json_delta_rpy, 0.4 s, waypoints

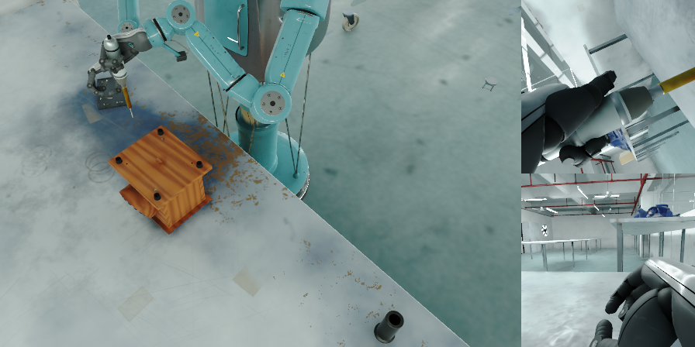R 487 -130 124, 42 67 -61, 90 -24 36, 3, tips 17 34 106, 18 60 107, 6 44 74. L 545 86 372, 86 36 -35, -41 91 -6, 0, tips 66 -96 79, 21 -30 75, 5 -30 61. Base. Camera 798 879 1042, -40 -43 -80, -74 67 1

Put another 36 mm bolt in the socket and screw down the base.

{"right": {"position": {"x": 12.1, "y": -52.9, "z": -19.5}, "rotation": {"roll": -20.9, "pitch": 1.3, "yaw": -19.4}, "grip": 0.04, "thumb": {"thumb_x": 0.0, "thumb_y": -0.1, "thumb_z": 0.0}, "index": {"index_x": 0.0, "index_y": 0.0, "index_z": -0.1}, "middle": {"middle_x": -0.1, "middle_y": 0.0, "middle_z": -0.3}}, "left": {"position": {"x": 3.5, "y": 69.0, "z": -4.0}, "rotation": {"roll": 0.0, "pitch": 0.7, "yaw": -3.1}, "thumb": {"thumb_x": -1.1, "thumb_y": -0.2, "thumb_z": 0.5}, "index": {"index_x": 0.6, "index_y": 0.0, "index_z": -8.3}, "middle": {"middle_x": 0.5, "middle_y": -4.9, "middle_z": -4.6}}, "base": {"forward": 0.0, "left": 0.2, "turn_left": 0.0}}
